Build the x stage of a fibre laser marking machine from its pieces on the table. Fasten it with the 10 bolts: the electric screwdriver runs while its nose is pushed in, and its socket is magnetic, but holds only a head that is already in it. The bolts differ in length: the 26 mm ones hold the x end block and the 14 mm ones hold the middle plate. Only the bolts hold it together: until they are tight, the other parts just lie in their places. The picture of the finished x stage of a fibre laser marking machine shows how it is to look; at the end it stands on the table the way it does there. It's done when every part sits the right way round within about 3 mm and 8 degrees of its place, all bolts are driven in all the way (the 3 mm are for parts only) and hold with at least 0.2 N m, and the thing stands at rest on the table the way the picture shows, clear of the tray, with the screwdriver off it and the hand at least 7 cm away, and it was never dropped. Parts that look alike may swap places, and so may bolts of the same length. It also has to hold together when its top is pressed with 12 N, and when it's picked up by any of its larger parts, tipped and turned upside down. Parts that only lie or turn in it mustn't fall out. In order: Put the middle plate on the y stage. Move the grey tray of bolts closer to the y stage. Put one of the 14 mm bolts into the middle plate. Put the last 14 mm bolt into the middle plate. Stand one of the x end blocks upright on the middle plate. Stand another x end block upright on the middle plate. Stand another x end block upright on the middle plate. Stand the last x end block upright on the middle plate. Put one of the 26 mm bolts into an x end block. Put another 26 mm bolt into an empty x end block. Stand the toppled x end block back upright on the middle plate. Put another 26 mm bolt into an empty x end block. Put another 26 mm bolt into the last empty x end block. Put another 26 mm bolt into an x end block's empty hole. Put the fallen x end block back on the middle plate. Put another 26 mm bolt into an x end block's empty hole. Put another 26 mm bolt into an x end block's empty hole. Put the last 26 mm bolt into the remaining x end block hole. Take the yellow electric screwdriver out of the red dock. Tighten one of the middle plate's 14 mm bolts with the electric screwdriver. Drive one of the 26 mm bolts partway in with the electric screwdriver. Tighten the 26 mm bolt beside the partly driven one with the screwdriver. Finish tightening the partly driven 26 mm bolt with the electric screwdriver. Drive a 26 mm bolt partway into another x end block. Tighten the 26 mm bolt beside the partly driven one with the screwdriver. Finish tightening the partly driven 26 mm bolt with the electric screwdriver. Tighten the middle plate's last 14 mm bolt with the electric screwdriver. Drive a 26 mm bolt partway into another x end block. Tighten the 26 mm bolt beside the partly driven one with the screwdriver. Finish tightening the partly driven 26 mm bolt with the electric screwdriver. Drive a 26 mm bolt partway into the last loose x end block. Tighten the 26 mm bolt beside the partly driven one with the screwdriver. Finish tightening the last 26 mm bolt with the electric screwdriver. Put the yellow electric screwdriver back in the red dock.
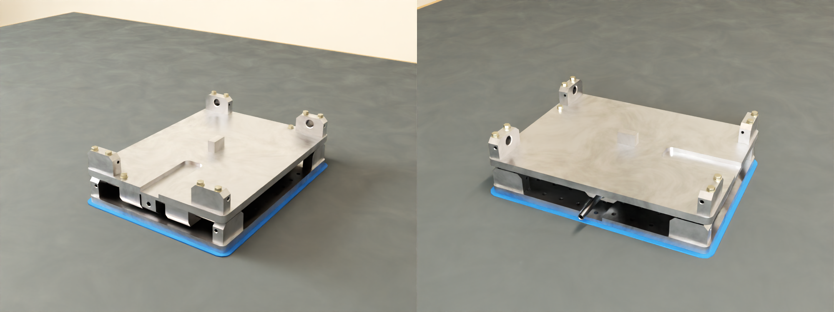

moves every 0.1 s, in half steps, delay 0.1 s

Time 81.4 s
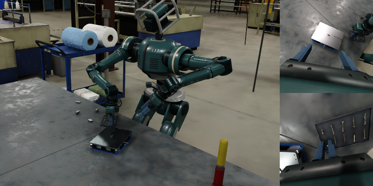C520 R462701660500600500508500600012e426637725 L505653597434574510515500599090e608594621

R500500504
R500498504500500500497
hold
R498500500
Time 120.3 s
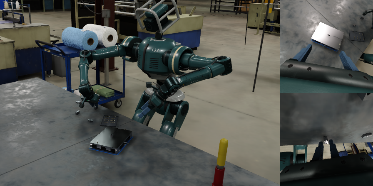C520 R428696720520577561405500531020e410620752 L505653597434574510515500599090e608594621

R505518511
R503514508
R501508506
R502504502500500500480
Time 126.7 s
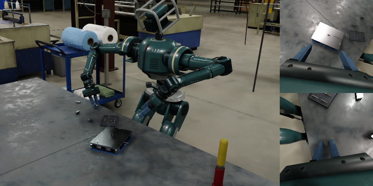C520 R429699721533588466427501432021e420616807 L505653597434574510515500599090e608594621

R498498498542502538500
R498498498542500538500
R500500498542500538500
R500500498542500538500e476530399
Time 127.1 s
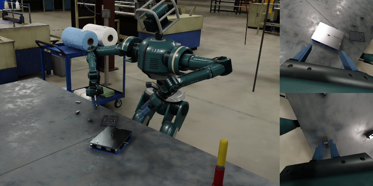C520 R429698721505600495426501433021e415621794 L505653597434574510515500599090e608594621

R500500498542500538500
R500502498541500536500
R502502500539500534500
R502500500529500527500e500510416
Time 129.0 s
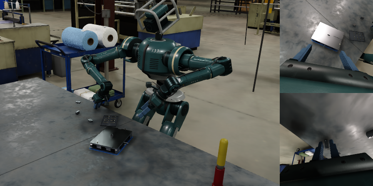C520 R430700721464584540426500433021e412630759 L505653597434574510515500599090e608594621

R498508502500500498479
hold
R500502500500500500500
R500500500
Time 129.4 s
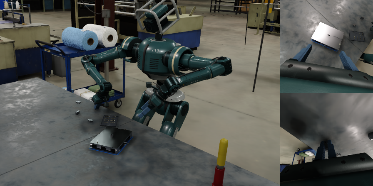C520 R429701721465585540426501433010e412630759 L505653597434574510515500599090e608594621

hold
hold
hold
hold
hold
R500502500
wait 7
Re505514509
hold
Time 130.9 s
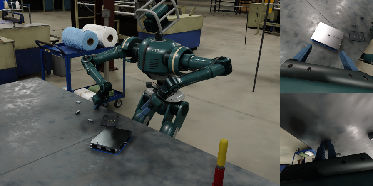C520 R429701721464584540426500433010e412630759 L505653597434574510515500599090e608594621

R500498500
R500494500e496488496
R505480492498500496500e493474491
R512468485497498490500e489462489
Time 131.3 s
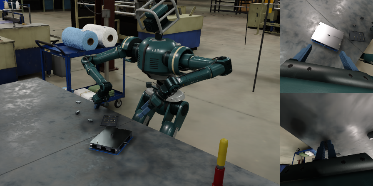C520 R429700721465585540426501433010e412631760 L505653597434574510515500599090e608594621

R521458468494496479500e487456487
R533452453491496471500
R545454434487494465500
R554464423486492462500
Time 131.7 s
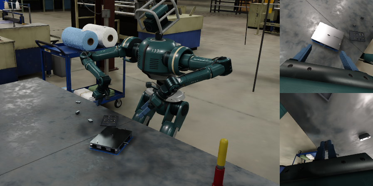C520 R435691713479592534429509431010e410623757 L505653597434574510515500599090e608594621

R557472413484492462500
R556476407482494462500
R556480403480492462500
R558484403480492462500
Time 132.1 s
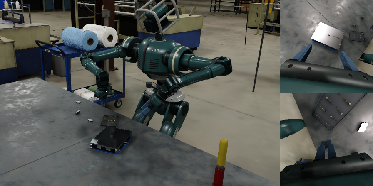C520 R447685693505598522437520425010e411623749 L505653597434574510515500599090e608594621

R560486405478492464500
R560484407476492463500e518516460
R560486407475492465500
R562488408475494465500
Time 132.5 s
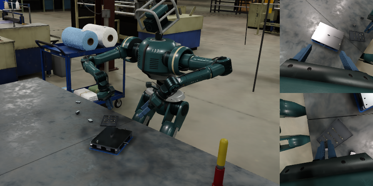C520 R460681673531595507448523417010e415627740 L505653597434574510515500599090e608594621

R562490408473494465500
R559492409473494467500
R560496407473494467500
R558502407471496469500
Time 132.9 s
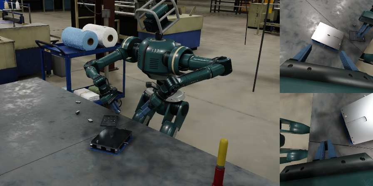C520 R474679653554584492458519411010e422633730 L505653597434574510515500599090e608594621

R556510407469496469500
R554516407469498469500
R546526418473498473500
R537534435476500478500
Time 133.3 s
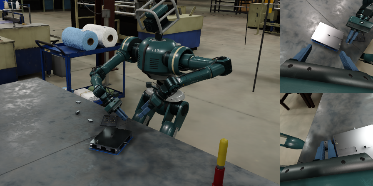C520 R486681632573565478465508407010e433642720 L505653597434574510515500599090e608594621

R524536456481500484500
R514534477487500491500
R507526491492500495500
R502516498
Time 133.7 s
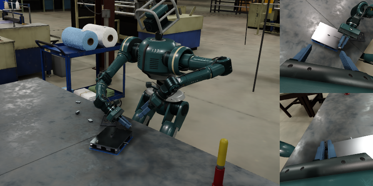C520 R491688624579554471466500406010e444648715 L505653597434574510515500599090e608594621

R500506500
hold
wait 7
R500502500
R500504500
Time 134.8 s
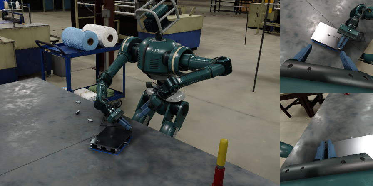C520 R491689624579553471466500406010e445649715 L505653597434574510515500599090e608594621

R500508500502500500500
R500508500
R500506500
R500504500
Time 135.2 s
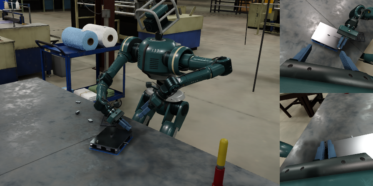C520 R491691624579553471466501406010e446649714 L505653597434574510515500599090e608594621

R500504500
R502504500
R502504500
R500500500
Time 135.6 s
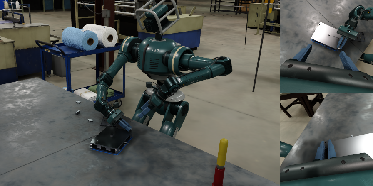C520 R491691624579553471465501406010e446649714 L505653597434574510515500599090e608594621

hold
hold
hold
hold
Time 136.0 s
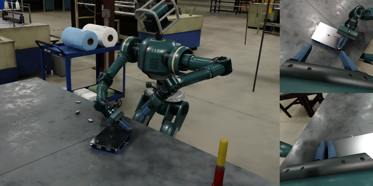C520 R491691624579553471465501406010e446649714 L505653597434574510515500599090e608594621

hold
hold
hold
hold
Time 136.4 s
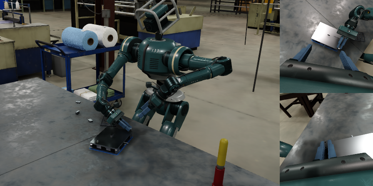C520 R491691624579553471466501406010e446649714 L505653597434574510515500599090e608594621

hold
hold
hold
hold
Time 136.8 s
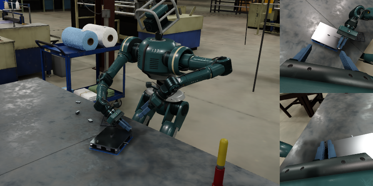C520 R491691624579553471466501406010e446649714 L505653597434574510515500599090e608594621

hold
hold
hold
hold
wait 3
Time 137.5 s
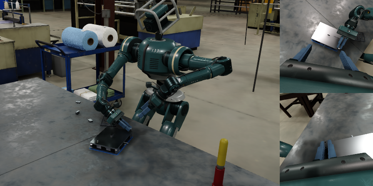C520 R491691624579553471466501406010e446649714 L505653597434574510515500599090e608594621

hold
hold
hold
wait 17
R500500500500500500514
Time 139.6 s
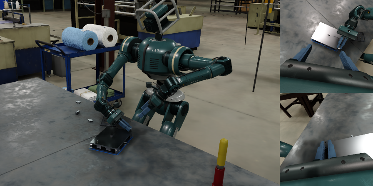C520 R491691624579553471466501406010e446649714 L505653597434574510515500599090e608594621

R500500500500500500507
hold
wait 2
R498498500
R496492502
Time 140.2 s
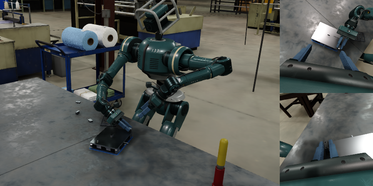C520 R491691624579554471466501406017e446649714 L505653597434574510515500599090e608594621

R492484501
R485476505500498502505
R477464512499494506500
R464458522497490512500
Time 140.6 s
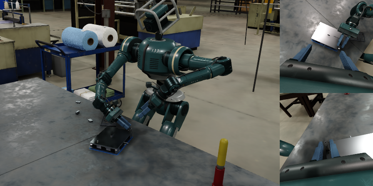C520 R489687625579554472467500406022e444648715 L505653597434574510515500599090e608594621

R450460533496484518500
R437470542496478524505
R429484551495472528500
R422496558495470528505
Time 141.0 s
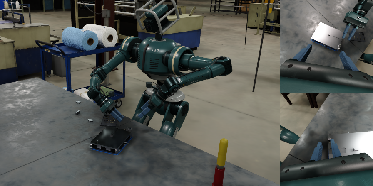C520 R477680632573565480480493402027e435642718 L505653597434574510515500599090e608594621

R417504562497468526500
R415512564497466526504
R415516564497466526500
R413520562500466524505
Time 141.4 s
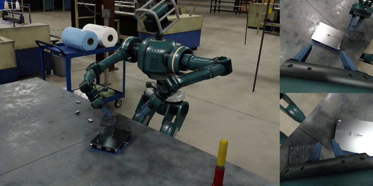C520 R459681646562579494506488401036e427636724 L505653597434574510515500599090e608594621

R413522562502464524500
R415526562502464522500
R417534562502464522500
R424540559504466520500
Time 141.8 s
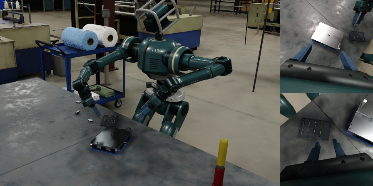C520 R440686659547588509534492406041e422632729 L505653597434574510515500599090e608594621

R437540550504468517500
R454534538505474513505
R473526525503484510500
R485518513501490506500
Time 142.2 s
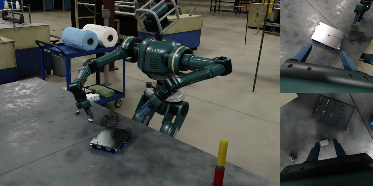C520 R428694669533592520554499416046e420631732 L505653597434574510515500599090e608594621

R495508506502496502497
R500502500
hold
hold
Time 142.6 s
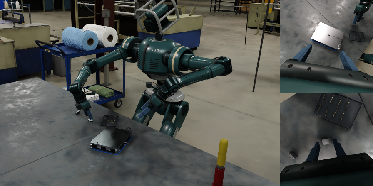C520 R427696670531593522556501417043e420631732 L505653597434574510515500599090e608594621

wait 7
R500502500
R502508502
R506514505
R508520505498498500500
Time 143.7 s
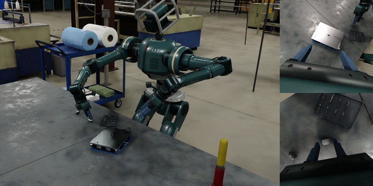C520 R427697671531593522556501417043e420632732 L505653597434574510515500599090e608594621

R506522505
R506518505500500500500
R504512502
R502510502
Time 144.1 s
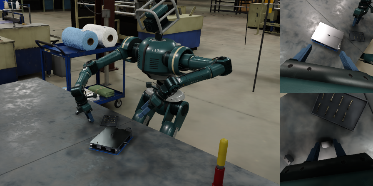C520 R428701671531593521556500417043e420634733 L505653597434574510515500599090e608594621

R502506502500500500476
hold
R500500500
hold
